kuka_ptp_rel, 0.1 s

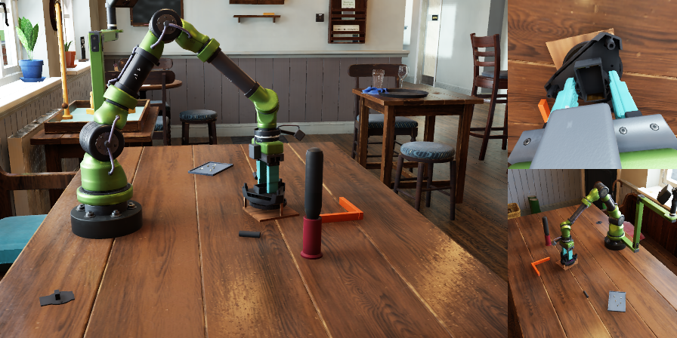R joints -25 28 -19 106 -4 55 150, 409 66 71, 2 -2 -100, -29 96 -2, 47. Camera 201 -1313 489, 12 96 -26, 99 -12 0

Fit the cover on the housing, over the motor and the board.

PTP_REL {A1 0.03, A2 0.11, A3 0.03, A4 0.04, A5 0.10, A6 -0.18, A7 0.02}
GRIP(37.2)
